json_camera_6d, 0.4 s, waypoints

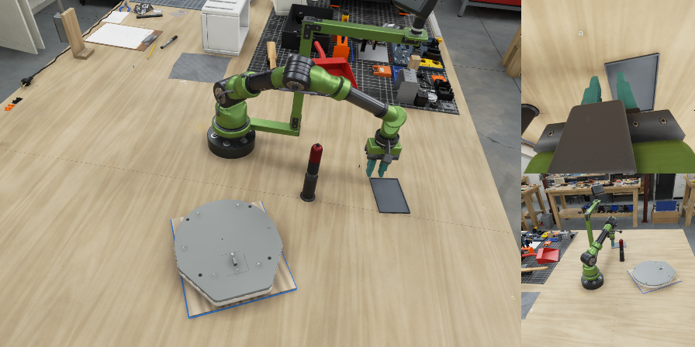R 368 -6 1233, -4 71 70, 100 3 2, 28. Camera 896, 5 -71 -70
{"arm": {"position": [0.368, -0.006, 1.233], "rotation": [0.003, -0.701, 0.713, 0.999, 0.029, 0.025], "gripper": 0.028}}

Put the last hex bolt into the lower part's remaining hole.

{"arm": {"position": [0.339, -0.054, 1.276], "rotation": [0.002, -0.706, 0.708, 0.999, 0.035, 0.032], "gripper": 0.046}}
